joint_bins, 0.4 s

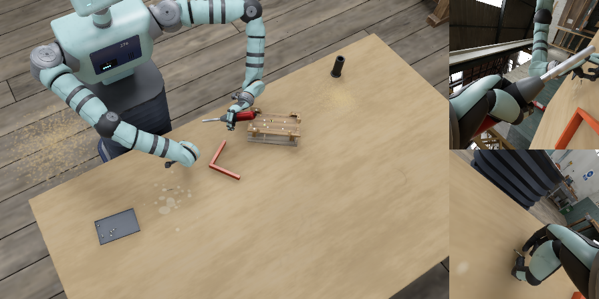R joints 88 4 -99 42 -73 93 35, 431 76 2, 0 0 -100, -94 34 0, 6, tips 15 26 90, 15 53 92, 5 37 62. L joints 72 84 -110 101 39 63 -15, 482 263 128, 56 -58 -59, -15 63 -76, 0, tips 13 -34 102, 18 -39 103, 5 -34 100. Torso joints 219. Base. Camera 1260 -231 1492, -44 27 -86, 51 86 0

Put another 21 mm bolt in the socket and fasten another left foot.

125 124 127 121 128 129 124 17 128 129 127 128 128 128 128 128 128 128 128 128 127 128 128 129 0 128 128 128 128 128 128 128 128 128 128 128 128 128
